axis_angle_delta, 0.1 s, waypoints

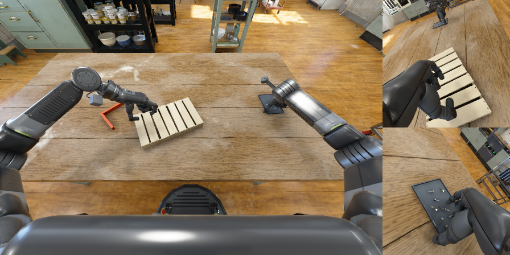R 584 -446 775, 6 2 -100, 59 -80 2, 54, tips 15 -1 125, 15 94 125, 6 43 74, -10 40 66, -21 39 59. L 423 191 889, -20 -12 -97, -43 90 -2, 29, tips 17 -16 107, 16 -78 108, 6 -44 74, -10 -40 66, -21 -39 60. Base. Head 0 53. Camera 105 0 1322, 53 0 -85, 0 -100 0

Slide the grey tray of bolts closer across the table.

right position: 0.0 0.0 3.0; rotation: 1.00 0.03 0.03 0.1; thumb: 0.0 0.0 0.0; index: 0.0 -0.1 0.0; middle: 0.0 0.1 -0.1; ring: 0.0 0.0 0.0; little: 0.0 0.0 0.0
left position: 0.0 0.0 0.0; rotation: 0.13 -0.99 -0.09 0.5; gripper: 2.9; thumb: 0.0 0.0 0.0; index: 0.0 0.0 0.0; middle: 0.0 0.0 0.0; ring: 0.0 0.0 -0.1; little: 0.0 0.0 0.0
base: 0.0 0.0 0.0
head: 0.2 0.0
